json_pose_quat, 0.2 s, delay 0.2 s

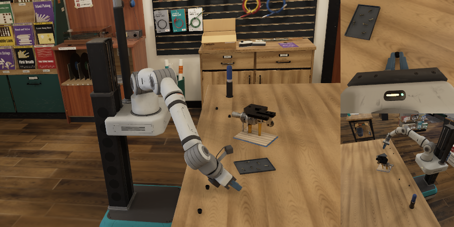R 532 -549 29, 58 35 -73, 52 -85 0, 11. Base. Camera 529 -1617 758, -19 91 -38, 98 18 -7
{"arm": {"position": [0.532, -0.549, 0.029], "rotation": [0.097, -0.896, -0.254, -0.352], "gripper": 0.011}, "base": [0.000, 0.000, 0.000]}

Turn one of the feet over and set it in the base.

{"arm": {"position": [0.530, -0.550, 0.022], "rotation": [0.133, -0.833, -0.235, -0.483], "gripper": 0.000}}
